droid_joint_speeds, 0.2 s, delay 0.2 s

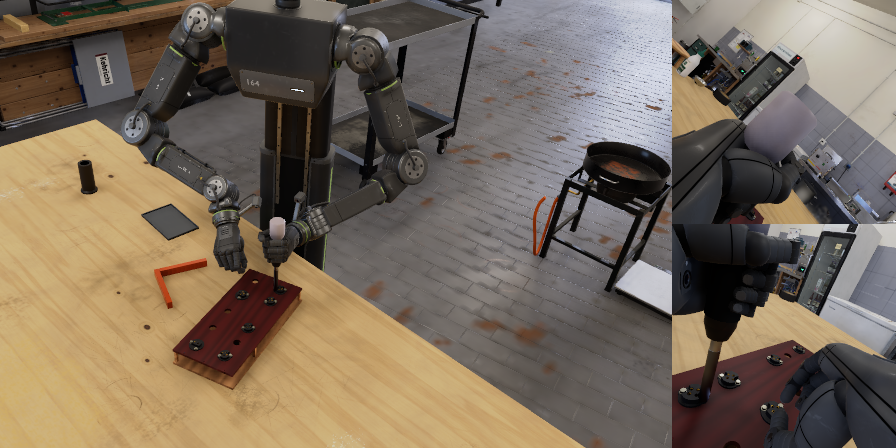R joints 30 26 -73 99 -7 -44 84, 469 36 847, 16 41 -90, 96 15 24, 2, tips 14 29 90, 15 50 92, 5 37 62, -8 34 55, -18 33 50. L joints 3 30 -45 97 -107 -29 -142, 492 67 954, 53 -85 7, -84 -53 -13, 0, tips 30 -55 85, 17 -31 59, 5 -29 59, -7 -26 56, -18 -25 53. Torso joints 817. Base. Camera 1541 431 1787, -81 -14 -57, -22 97 8

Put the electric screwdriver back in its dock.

[0.00, 0.00, 0.00, 0.00, 0.00, 0.00, 0.00, 0.97, 0.000, 0.000, 0.000, 0.000, 0.000, 0.000, 0.000, 0.000, 0.000, 0.000, 0.000, 0.000, 0.000, 0.000, 0.000, -0.02, 0.00, 0.02, 0.03, 0.02, 0.02, -0.04, 1.00, 0.000, 0.000, 0.000, 0.000, 0.000, 0.000, 0.000, 0.000, 0.000, 0.000, 0.000, 0.000, 0.000, 0.000, 0.000, 0.000, 0.000, 0.000, 0.00]
